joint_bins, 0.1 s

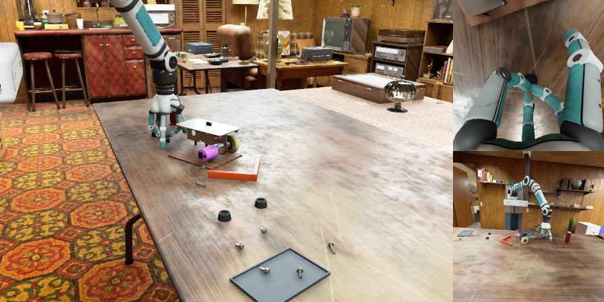R joints -38 68 72 0 40 -102, 557 389 19, -1 0 -100, -76 65 1, 0, tips 0 -6 132, 89 -29 145, 6 7 132, -6 7 132, -89 -29 145. Torso joints 755. Base. Camera 230 -858 437, 38 86 -35, 92 -40 0

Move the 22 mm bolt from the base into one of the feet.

128 128 128 128 128 128 1 128 128 128 128 128 128 128 128 128 128 128 128 128 128 128 128 128 128 128
